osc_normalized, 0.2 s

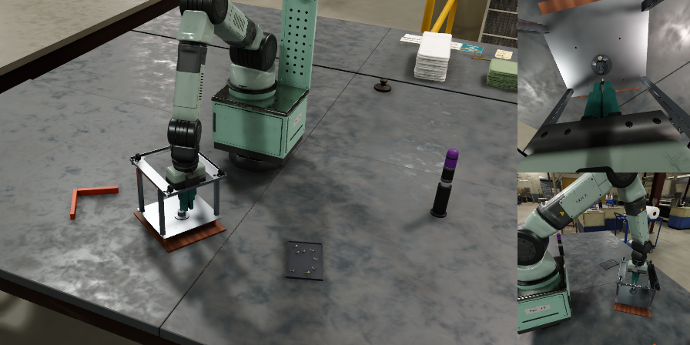R 463 -18 90, 0 0 -100, -85 52 0, 6. Camera 1627 648 1026, -79 -31 -53, -39 92 4

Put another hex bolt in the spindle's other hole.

[-0.001, 0.000, -0.085, 0.000, 0.000, 0.000, 0.86]
